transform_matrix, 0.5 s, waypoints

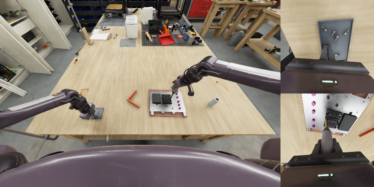R 560 -261 185, 36 10 -93, -26 96 1, 36. L 404 370 15, 0 0 -100, 99 -15 0, 3. Base. Head 0 55. Camera 128 0 723, 57 0 -82, 0 -100 0
right matrix: -0.897 -0.263 0.356 0.560 -0.242 0.965 0.102 -0.261 -0.371 0.005 -0.929 0.185; gripper: 0.036
left matrix: 0.152 0.988 0.002 0.404 0.988 -0.152 0.004 0.370 0.004 0.001 -1.000 0.015; gripper: 0.003
base: 0.000 0.000 0.000
head: -0.002 0.959

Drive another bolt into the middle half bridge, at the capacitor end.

right matrix: -0.896 -0.263 0.358 0.558 -0.243 0.965 0.101 -0.260 -0.372 0.004 -0.928 0.186; gripper: 0.000
left matrix: 0.160 0.987 -0.002 0.404 0.987 -0.160 -0.005 0.370 -0.005 -0.002 -1.000 0.016; gripper: 0.000
